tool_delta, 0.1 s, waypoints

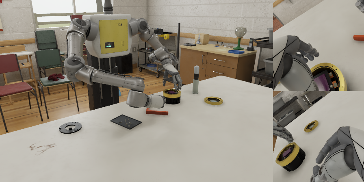R 104 485 1158, 4 43 90, 99 10 -9, 0, tips 18 39 122, 19 62 124, 7 47 81, -11 44 72. L 209 476 1364, -6 99 -10, -62 5 78, 104, tips 9 10 133, 25 -112 135, 7 -113 135, -11 -114 131. Base. Camera 583, -1 35 94, 100 2 0

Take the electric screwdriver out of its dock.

R494493497501499500500t500500500i500499500m500500500r500500500 L493502498504495501493t501494501i500504501m500503500r500506500 B500501500
